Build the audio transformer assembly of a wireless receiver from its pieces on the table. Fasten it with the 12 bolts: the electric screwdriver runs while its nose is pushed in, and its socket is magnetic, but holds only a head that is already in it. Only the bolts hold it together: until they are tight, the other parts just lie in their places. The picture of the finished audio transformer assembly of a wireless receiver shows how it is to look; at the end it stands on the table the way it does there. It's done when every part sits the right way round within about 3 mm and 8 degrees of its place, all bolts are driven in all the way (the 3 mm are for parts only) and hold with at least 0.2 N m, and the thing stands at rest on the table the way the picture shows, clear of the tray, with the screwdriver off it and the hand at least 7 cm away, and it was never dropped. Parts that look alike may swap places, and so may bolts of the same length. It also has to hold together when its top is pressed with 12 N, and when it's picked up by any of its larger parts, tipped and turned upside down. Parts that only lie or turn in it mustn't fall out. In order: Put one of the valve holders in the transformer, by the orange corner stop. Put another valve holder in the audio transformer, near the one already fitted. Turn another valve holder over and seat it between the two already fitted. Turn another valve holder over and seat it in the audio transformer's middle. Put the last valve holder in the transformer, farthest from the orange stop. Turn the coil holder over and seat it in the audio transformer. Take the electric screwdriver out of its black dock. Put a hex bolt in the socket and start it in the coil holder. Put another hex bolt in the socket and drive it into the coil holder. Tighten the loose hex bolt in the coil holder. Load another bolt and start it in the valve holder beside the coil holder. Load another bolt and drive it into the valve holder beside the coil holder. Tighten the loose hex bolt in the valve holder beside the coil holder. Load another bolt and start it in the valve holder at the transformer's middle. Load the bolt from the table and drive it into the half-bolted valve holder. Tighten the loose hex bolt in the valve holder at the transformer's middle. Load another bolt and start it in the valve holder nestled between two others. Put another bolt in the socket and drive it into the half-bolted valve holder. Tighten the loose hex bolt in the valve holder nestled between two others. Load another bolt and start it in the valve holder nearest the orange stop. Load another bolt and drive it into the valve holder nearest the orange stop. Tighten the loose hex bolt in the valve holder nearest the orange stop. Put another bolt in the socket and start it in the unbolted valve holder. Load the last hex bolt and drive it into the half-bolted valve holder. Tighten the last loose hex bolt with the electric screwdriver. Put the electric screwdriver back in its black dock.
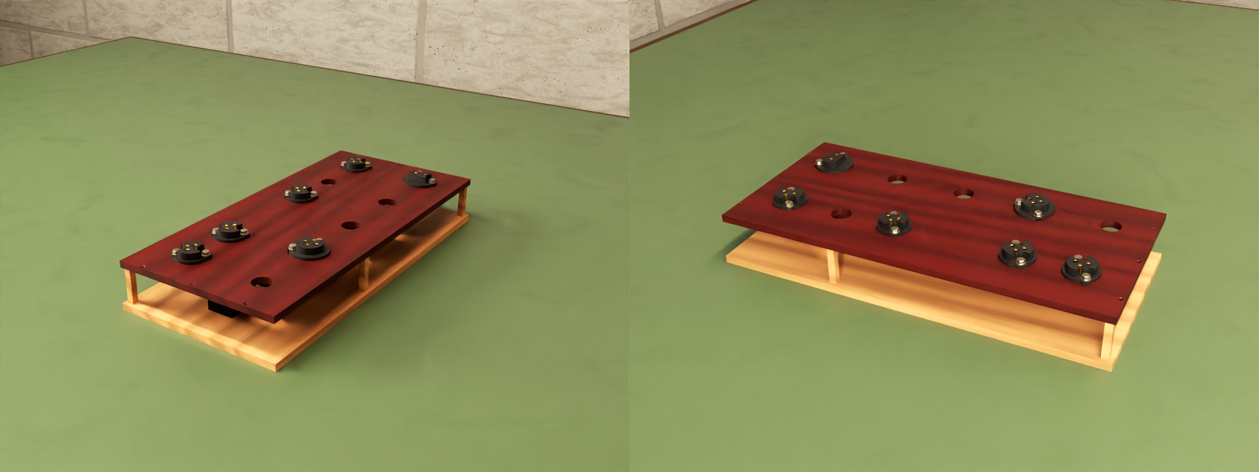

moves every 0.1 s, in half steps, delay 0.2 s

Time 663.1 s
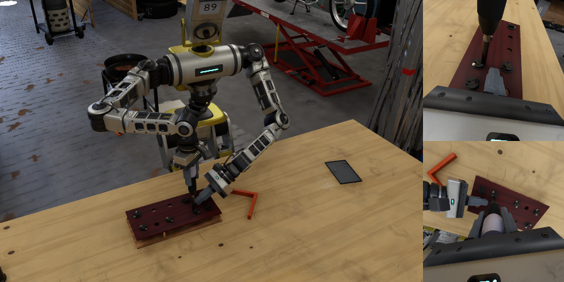C534 R481715514506600499448502414034e408664535 L483747523425555462455500589000e564710604

hold
hold
L505528511
hold
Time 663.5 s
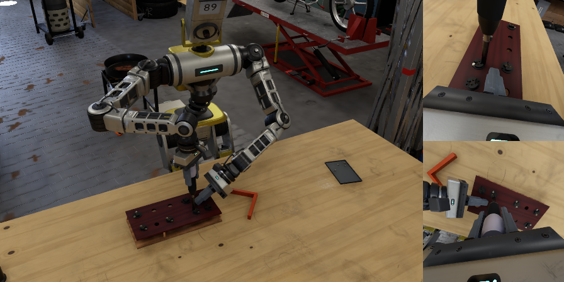C534 R481715514506600499448502414034e408664535 L483747523425554462455500589000e565709603

hold
hold
R498496505
hold
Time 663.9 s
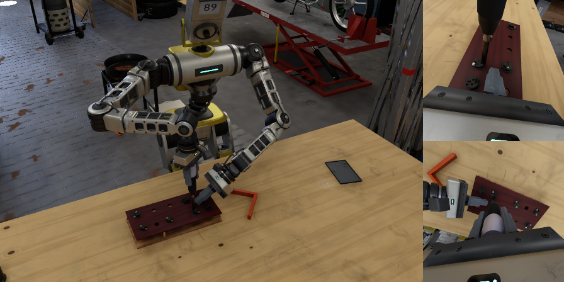C534 R481715514506600499448502414034e408664535 L483747523425555462455500589000e565709603

hold
hold
R498494505
hold
